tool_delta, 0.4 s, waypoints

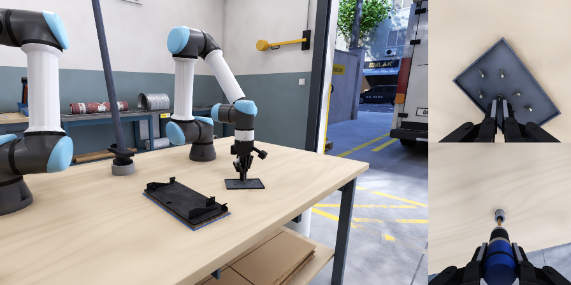R -460 64 413, 0 100 0, 89 0 46, 35. L 118 345 939, 0 100 1, -59 1 -81, 6. Camera 379, 0 22 98, 100 0 0

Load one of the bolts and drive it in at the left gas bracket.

R500500499500500500490 L500500502500500500502
